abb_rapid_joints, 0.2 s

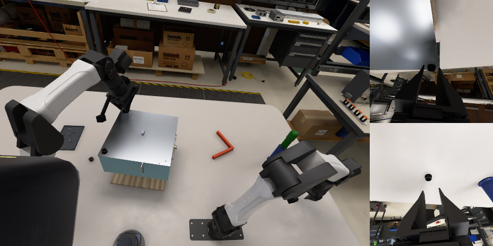R joints -74 15 103 39 82 -15, 176 -671 816, 23 -34 -91, 84 54 1, 34. L joints 29 29 48 75 90 1, 451 83 971, 40 -22 -89, 47 88 0, 32. Camera -126 -86 1497, 70 -11 -71, -4 -99 12
T_ROB_R: MoveAbsJ [-74.3,14.8,103.5,38.6,82.5,-15.3], vmax, fine, tool0;
T_ROB_R: g_MoveTo 34.1;
T_ROB_L: MoveAbsJ [29.2,29.1,48.3,75.3,90.4,0.7], vmax, fine, tool0;
T_ROB_L: g_MoveTo 32.3;

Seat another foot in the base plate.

T_ROB_R: MoveAbsJ [-74.3,14.9,104.3,37.6,82.5,-15.0], vmax, fine, tool0;
T_ROB_L: MoveAbsJ [29.2,29.9,46.3,76.4,90.4,0.7], vmax, fine, tool0;
